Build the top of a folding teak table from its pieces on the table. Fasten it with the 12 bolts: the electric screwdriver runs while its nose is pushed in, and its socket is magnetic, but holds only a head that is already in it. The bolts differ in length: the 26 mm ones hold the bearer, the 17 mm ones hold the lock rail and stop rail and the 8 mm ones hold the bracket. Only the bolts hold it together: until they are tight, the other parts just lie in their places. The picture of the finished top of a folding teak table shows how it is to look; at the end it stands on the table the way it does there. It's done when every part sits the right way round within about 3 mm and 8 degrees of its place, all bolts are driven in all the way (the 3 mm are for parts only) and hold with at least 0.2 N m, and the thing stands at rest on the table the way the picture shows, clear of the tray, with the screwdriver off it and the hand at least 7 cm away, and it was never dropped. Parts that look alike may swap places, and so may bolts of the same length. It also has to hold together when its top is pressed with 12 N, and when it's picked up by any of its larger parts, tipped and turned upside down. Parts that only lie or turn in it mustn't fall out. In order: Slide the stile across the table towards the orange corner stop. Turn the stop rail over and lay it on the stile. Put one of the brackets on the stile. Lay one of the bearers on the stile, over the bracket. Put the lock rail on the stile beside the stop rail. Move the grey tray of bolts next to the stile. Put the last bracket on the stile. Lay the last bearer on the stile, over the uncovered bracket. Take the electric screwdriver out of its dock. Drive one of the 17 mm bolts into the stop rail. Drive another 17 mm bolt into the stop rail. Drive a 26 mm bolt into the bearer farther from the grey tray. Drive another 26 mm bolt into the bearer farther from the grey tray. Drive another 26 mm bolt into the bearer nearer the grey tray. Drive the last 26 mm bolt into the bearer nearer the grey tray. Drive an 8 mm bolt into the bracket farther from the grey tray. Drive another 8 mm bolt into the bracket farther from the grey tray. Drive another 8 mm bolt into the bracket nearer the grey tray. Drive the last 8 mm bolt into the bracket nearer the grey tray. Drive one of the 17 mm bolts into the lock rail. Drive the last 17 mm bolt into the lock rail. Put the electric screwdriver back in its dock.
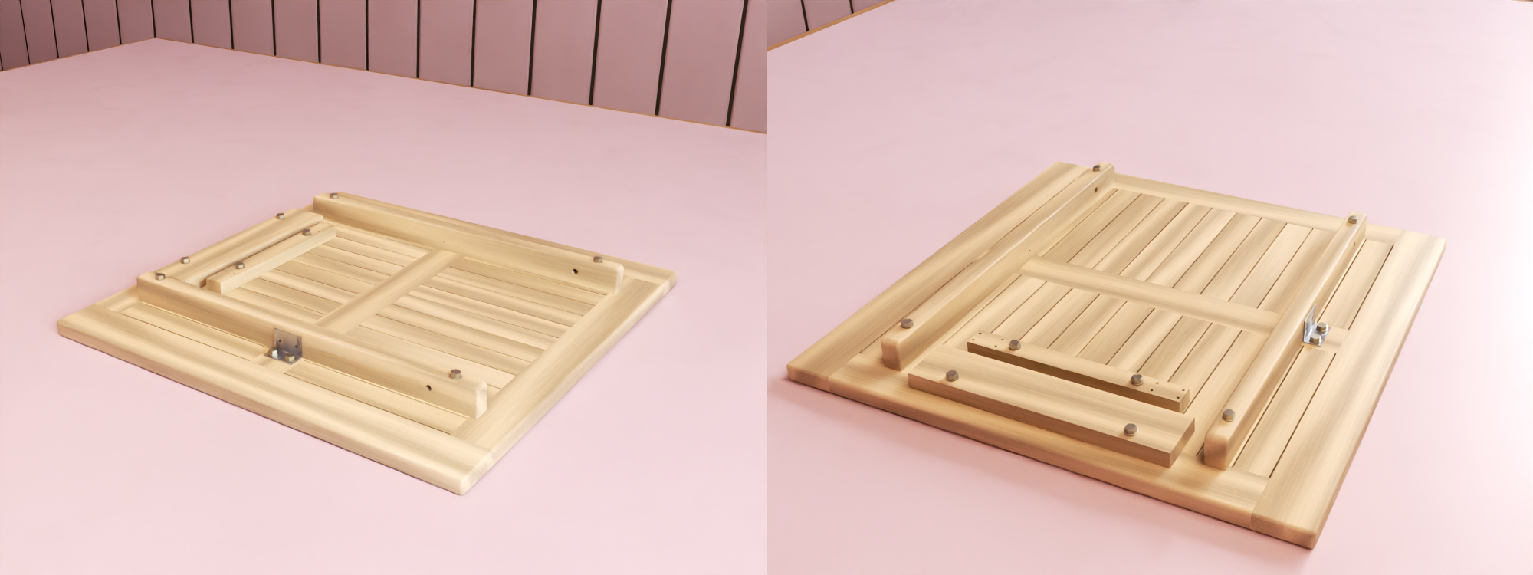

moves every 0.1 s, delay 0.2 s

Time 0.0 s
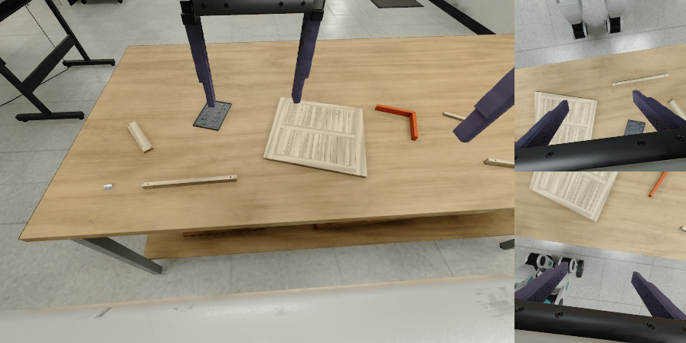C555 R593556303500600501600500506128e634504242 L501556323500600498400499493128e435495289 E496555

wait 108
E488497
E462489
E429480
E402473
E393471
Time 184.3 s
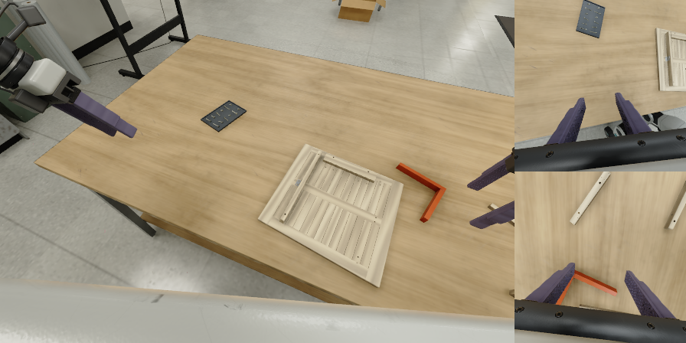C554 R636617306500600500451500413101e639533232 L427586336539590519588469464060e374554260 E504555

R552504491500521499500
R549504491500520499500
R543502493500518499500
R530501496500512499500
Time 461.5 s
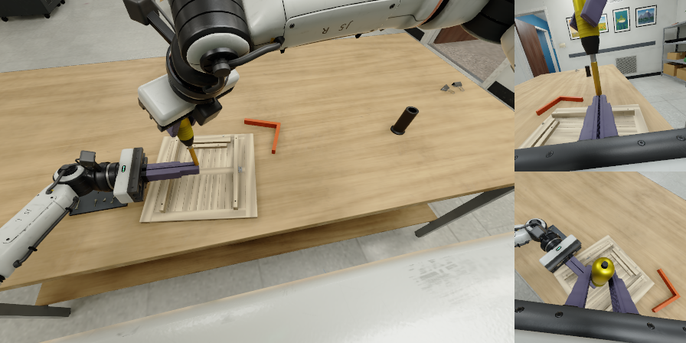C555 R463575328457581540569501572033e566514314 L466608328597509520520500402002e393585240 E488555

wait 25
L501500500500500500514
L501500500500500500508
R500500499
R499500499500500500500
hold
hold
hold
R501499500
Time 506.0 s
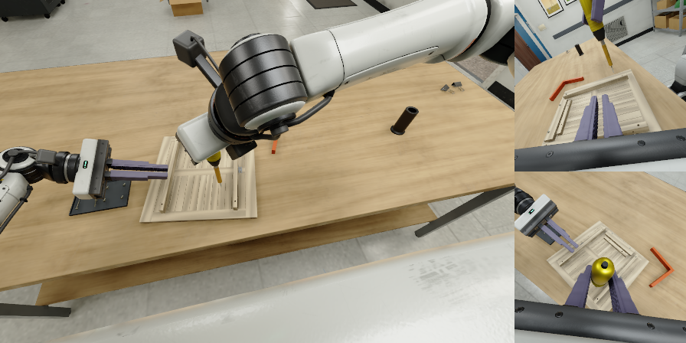C555 R479582319461580545576501564033e575521314 L444611326590539518507528404009e388580238 E488555

R507516496 L466508498512511523500
R501511499 L465507497511513523500
R500506499 L464506498509514523500
R500502500 L465505498508515523500
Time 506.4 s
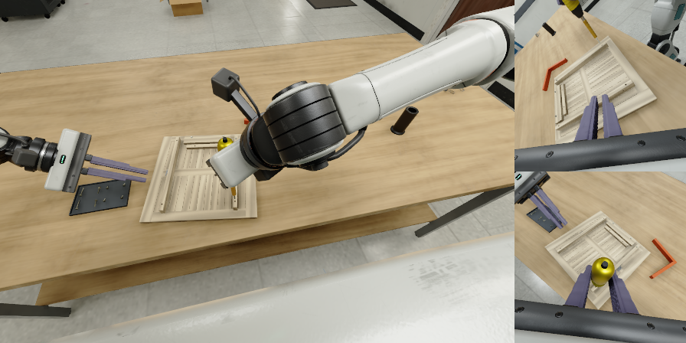C555 R486589315460580544575501567033e583525313 L429615325574565515479543412009e383573239 E488555

L465506499507515523500
L464506499506516522500
L463505498505517522500
L462505498503518522500
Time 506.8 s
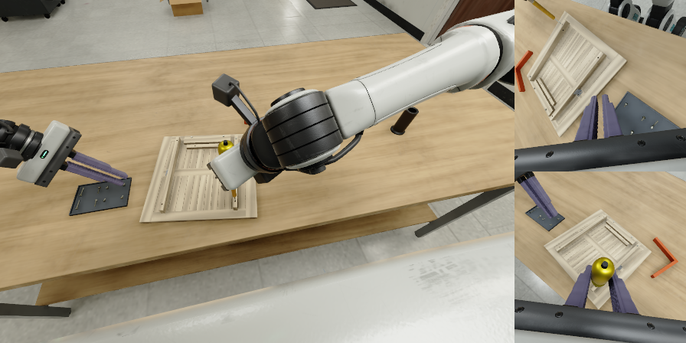C555 R486590315460580544575501566033e583526313 L413618325551585509446540426009e380566242 E488555

L462505498502519521500
L462506498501519521500
L462507497499519521500
L463506498498520521500
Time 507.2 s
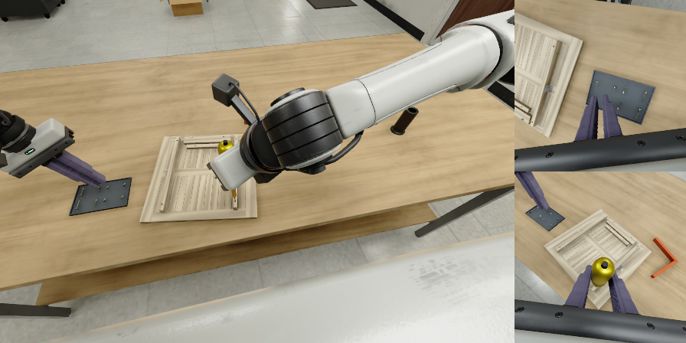C555 R486590315460580544575501566033e583526313 L396620324523597503418521447009e379561245 E488555

L465505499497519520500
L472507499496515516500
L479511500497511511500
L488514500499506506500
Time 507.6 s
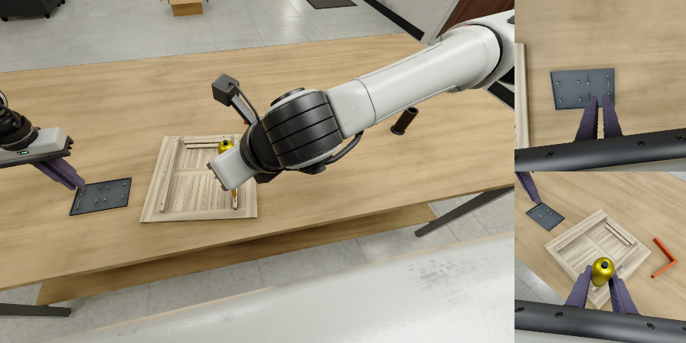C555 R486590315460580544575501566033e583526313 L380623323494600497404493473009e380557248 E488555

L496514500
L500509500
L500504500
L500501500
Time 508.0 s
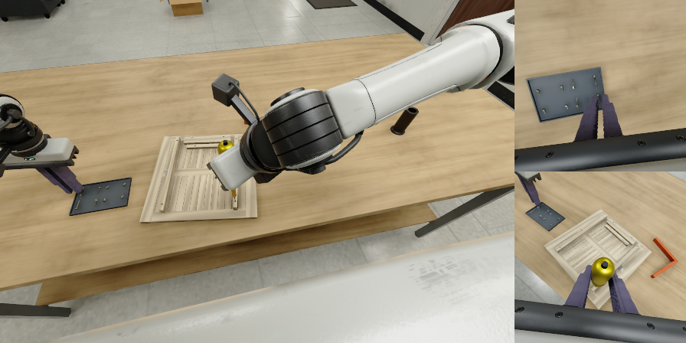C555 R486590315460580544575501567033e583526313 L376629323486599496403486481009e381558250 E488555

hold
hold
hold
hold
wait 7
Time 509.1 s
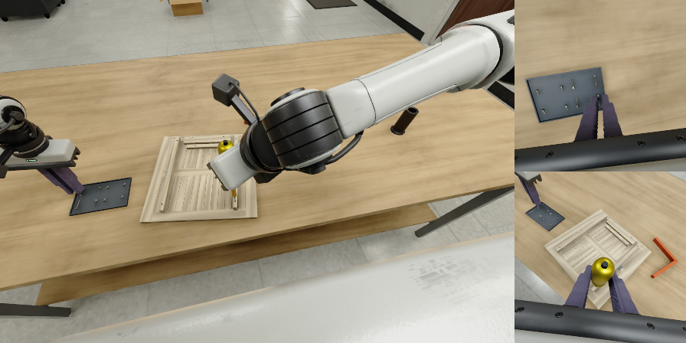C555 R486590315460580544575501566033e583526313 L376629323486599496403486481009e381558250 E488555

hold
hold
hold
hold
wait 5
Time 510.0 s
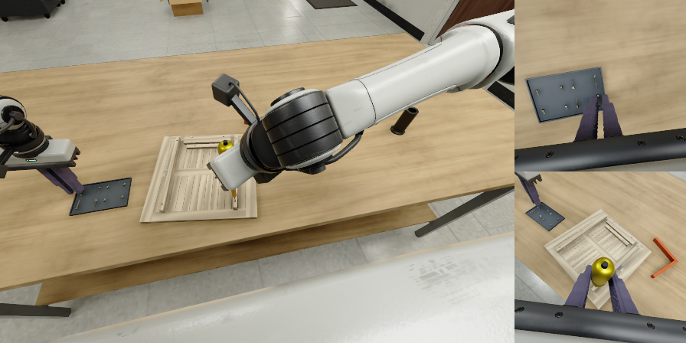C555 R486590315460580544575501566033e583526313 L376629323486599496403486481009e381558250 E488555

hold
hold
hold
hold
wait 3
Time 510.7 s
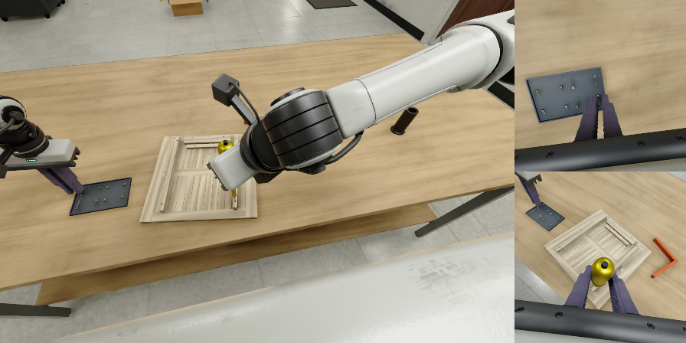C555 R486590315460580544575501566033e583526313 L376629323486599496403486481009e381558250 E488555

hold
hold
hold
hold
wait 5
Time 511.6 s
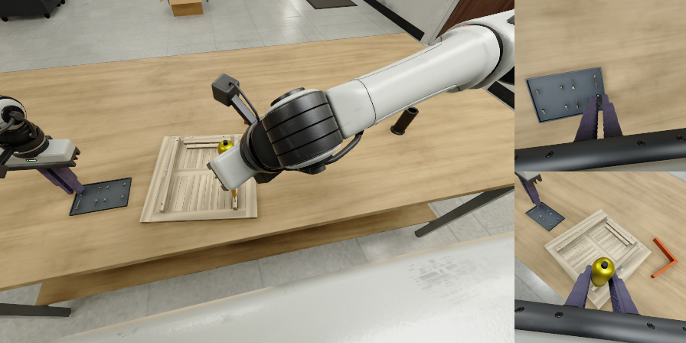C555 R486590315460580544575501566033e583526313 L376629323486599496403486481009e381558250 E488555

hold
hold
hold
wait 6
R500500499 L500502500
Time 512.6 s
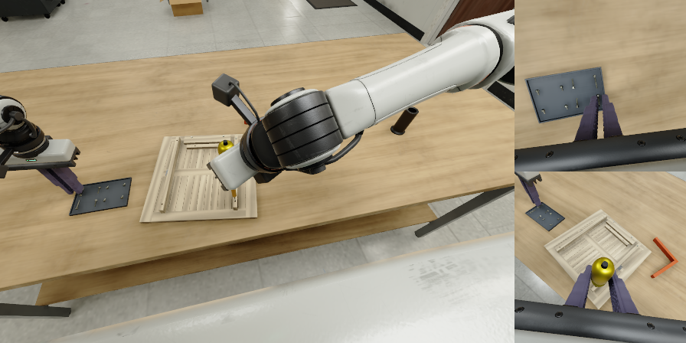C555 R486590315460580544575501566033e583526313 L376629323486599496403486481009e381558250 E488555

R500501499 L501507500
R500502500 L501511500
R499502500 L501510501
R499502500 L501508501
R499502499 L501505501
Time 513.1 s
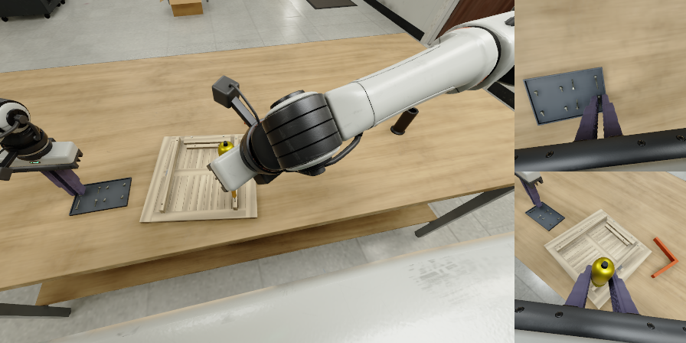C555 R486591315460580544575501566033e582527313 L376632323486599496403486481009e381559250 E488555

R499502499 L501502500500500500497
R499501498
L501501500500500500497
R501499499 L501501500500500500497
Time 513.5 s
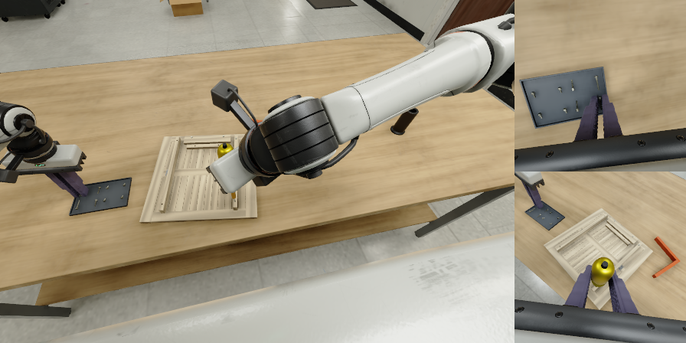C554 R485592315460580544575501566033e582528313 L376634323486599496403485481009e382560250 E488555

R502500500 L500501500500500500497
R502500501
R500500502 L500501500
R499499501 L500501500500500500497
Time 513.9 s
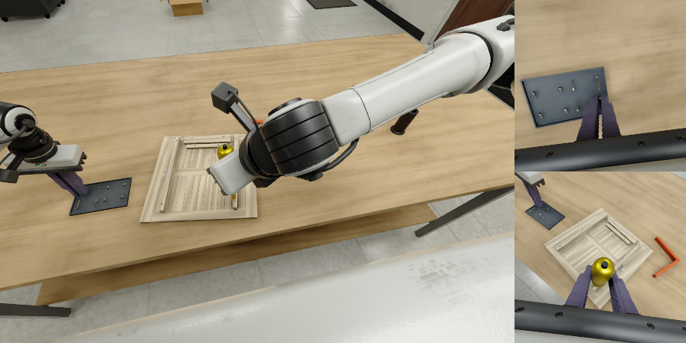C554 R486592315460580544575501567033e582528313 L377634323486599496403485481006e382560250 E488555

L501501501
R500500499 L503501501
R500502500 L504501501500500499514
L503500500500500499503
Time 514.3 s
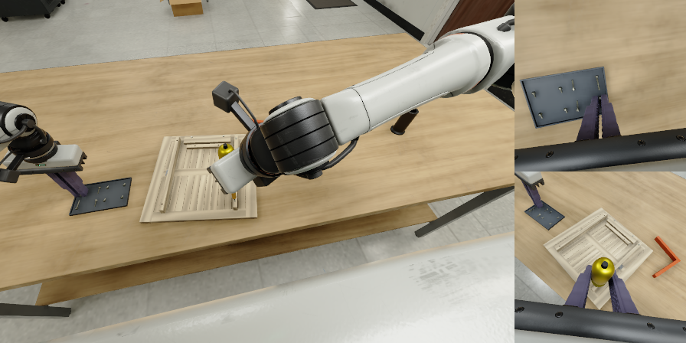C554 R486593315460580544575501566033e582528313 L377634323486599496403485480006e382560250 E488555

hold
hold
L502501501500500500492
hold
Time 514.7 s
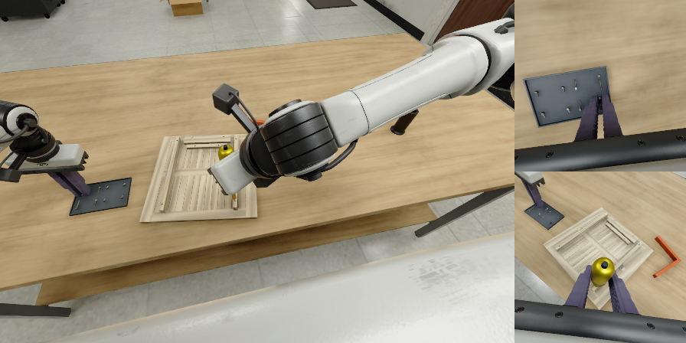C555 R486593315460580544575501567033e582528313 L378634324486599496403486480009e382560250 E488555

hold
L499498500
L499496501501500498500
L499495505503500491500
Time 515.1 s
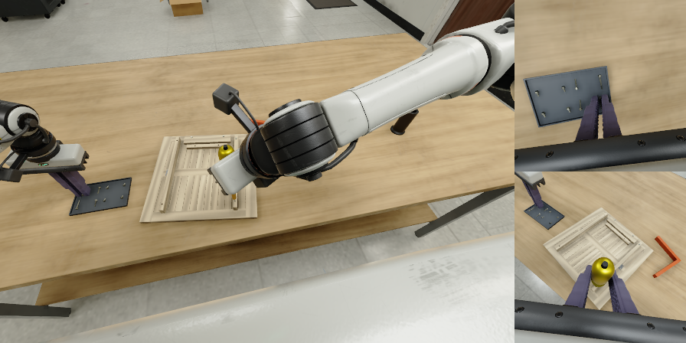C555 R486593315460580544575501566033e582528313 L378634324486599496403485480009e382560251 E488555

L499496507504500487500
R500499499 L499498504503500492500
hold
L500500500500501500503
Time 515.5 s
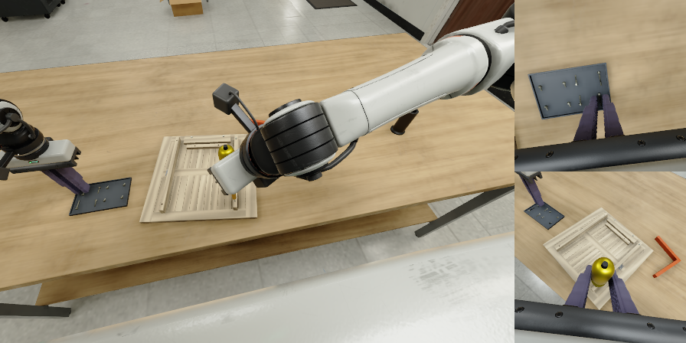C555 R486593315460580544575501567033e582528313 L378632325497600499402497480011e382560250 E488555

hold
L500500500500500500500
hold
L500500500500500500503
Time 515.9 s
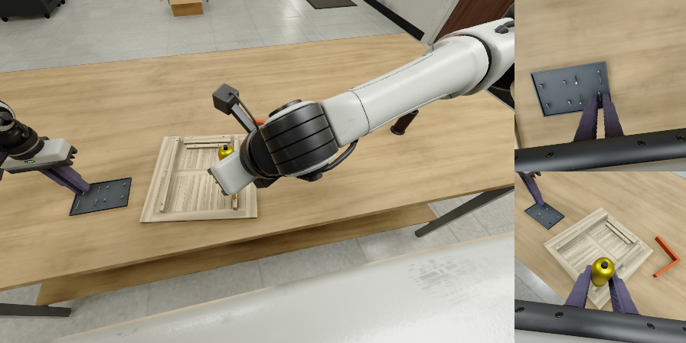C555 R486593315460580544575501566033e582528313 L378632326499600500402499481011e381559250 E488555

L499500500500500500496
hold
hold
hold
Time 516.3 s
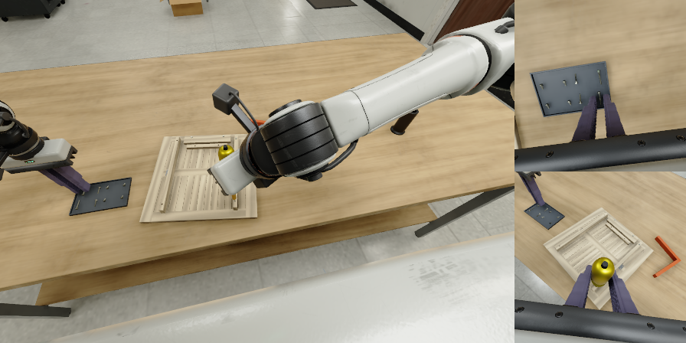C555 R486593315460580544575501566033e582528313 L378632326499600500402499481014e381560250 E488555

hold
hold
hold
hold
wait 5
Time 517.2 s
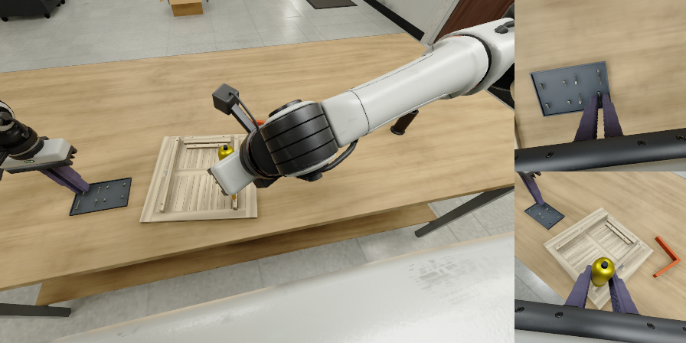C555 R486593315460580544575501566033e582528313 L377632326499600500402499481010e381559250 E488555

hold
hold
hold
hold
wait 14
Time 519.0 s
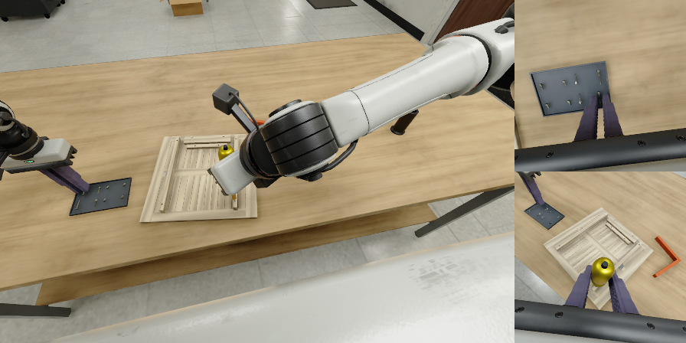C555 R486593315460580544575501566033e582528313 L377632326499600500402499481010e381559250 E488555

hold
hold
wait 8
R500502500 L500500500502497501500
R500506500 L500500499504493502500
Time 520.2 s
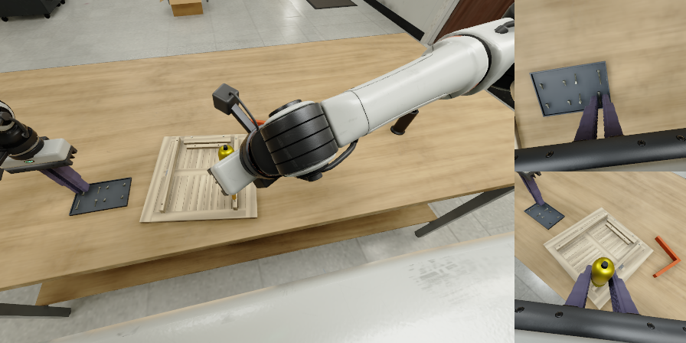C555 R486593315460580544575501566033e582528313 L377632326499600500402499481010e381559250 E488555

R500507500 L499501498507489504500
R500505500 L498502499510486505500
R500503499 L498503500509487505500
R499501498 L499503501506492503500
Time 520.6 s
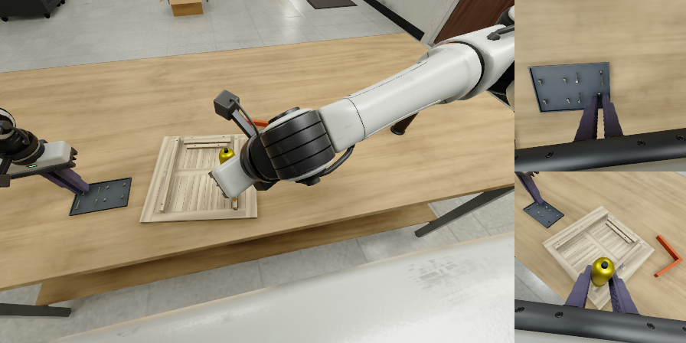C555 R486596315460580544575501567033e582530313 L377632325494600508405497468010e379560245 E488555

R500501498 L499504501503496501500
R502501499
R503501501 L500502500500500500496
R502501503
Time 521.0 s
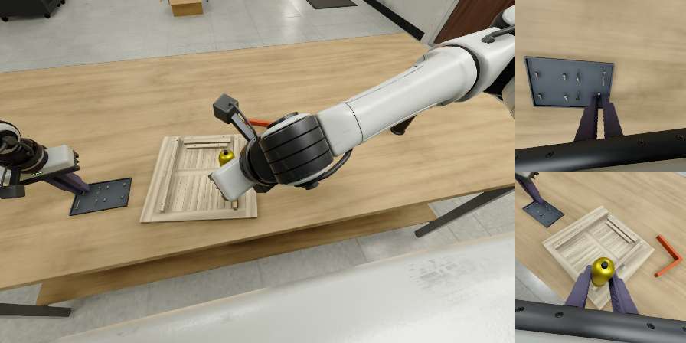C555 R485596315460580545575500566033e581530314 L376633326489598515409496458010e377561240 E488555

R500501503
R498501501500500499500 L500502500499500500497
R497501499
R499501498
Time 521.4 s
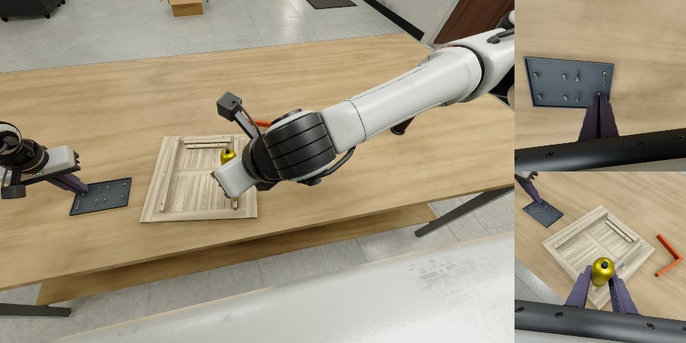C554 R486596316459580544575501567033e583531313 L376634326489598515410496458002e377561240 E488555

R501501498 L500499500
R502501500 L500496500
R502502501 L502486501500500499500
R500502502 L505473502500499498500
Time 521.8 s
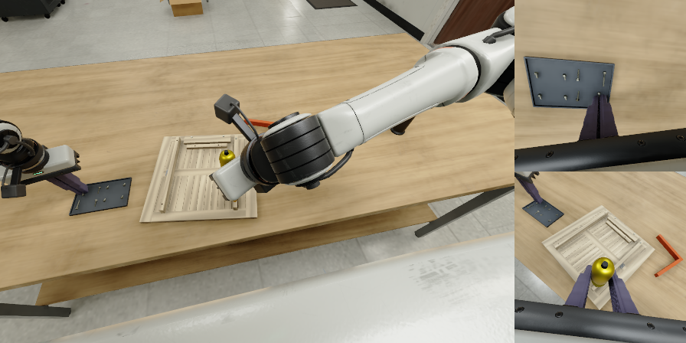C555 R486596315460580545575500567033e582530314 L377633326488598514410495458002e378561241 E488555

R499502501 L514472504500495493500
R499502500 L527483506499489487500
R499502499 L538493508497485482500e509508514
R500503500 L543499508495484480500
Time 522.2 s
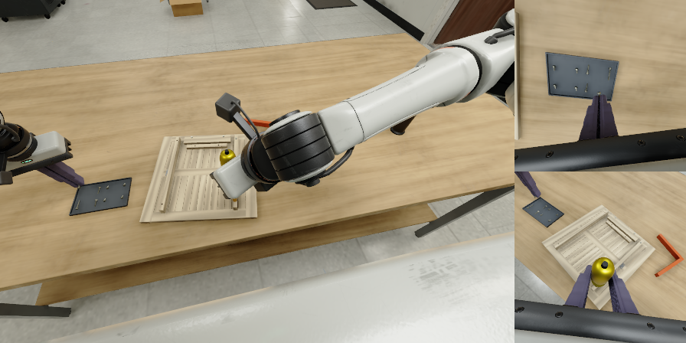C554 R486597315460580544575501567033e582531314 L381624327495599514412502453002e377558241 E488555

R500504500 L545501508494483479500
R500505500 L546499509494483479500
R500505499 L547498509492483479500
L546498509491483479500
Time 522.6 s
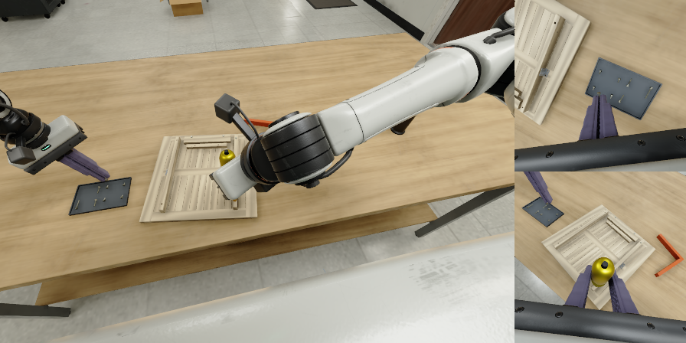C554 R486597315460580544575501567033e582531314 L397622330518598509427520434002e381561248 E488555

L545497510489484480500
R499505500 L544497509488485480500
L545496510487486481500
L544497509486486481500
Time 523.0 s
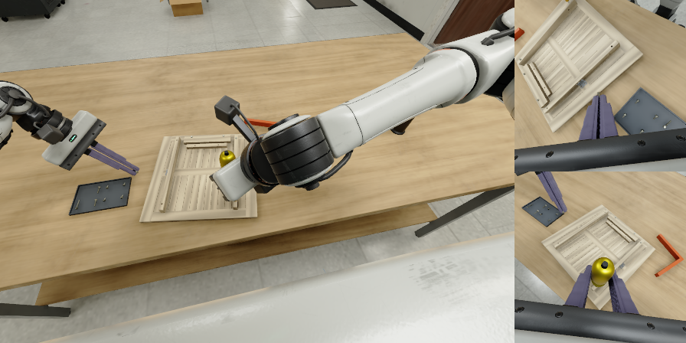C554 R486597315460580545575500567033e581531314 L420621335549587503458527413002e388565255 E488555

L544496509484487481500
L544497509483488482500
L540499509485490484500
L530503507488492488500
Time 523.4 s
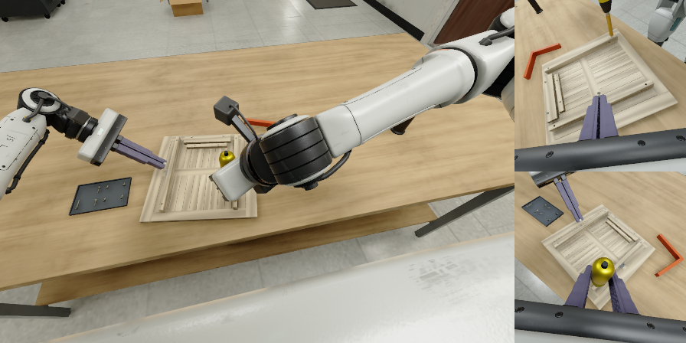C554 R486597315460580545575500567033e581531314 L440619338572569497483514402002e397569264 E488555

L519510504492495493500
R500504500 L509518501497498497500
L502521500
L500519500
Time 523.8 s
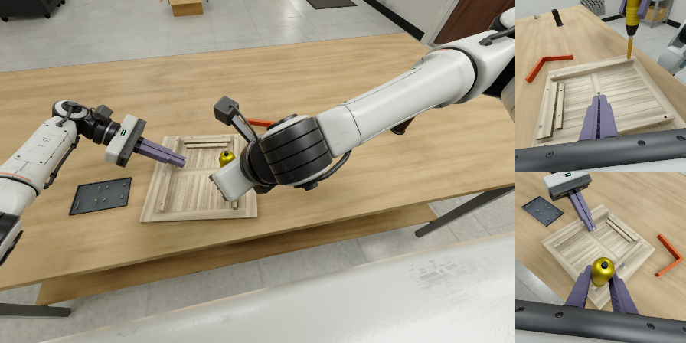C554 R486597315460580545575500567033e581531314 L451622341582556495494500400002e407570270 E488555

L500514500
L500509500
L500506501
L500505501
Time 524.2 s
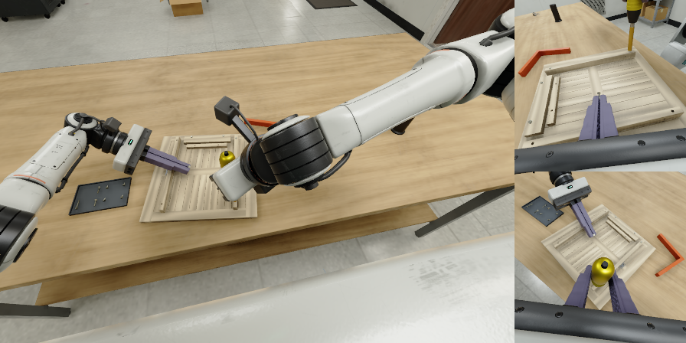C554 R486597315460580545575500567033e581531314 L452629340583556496495500400002e410571272 E488555

hold
hold
hold
R500503500
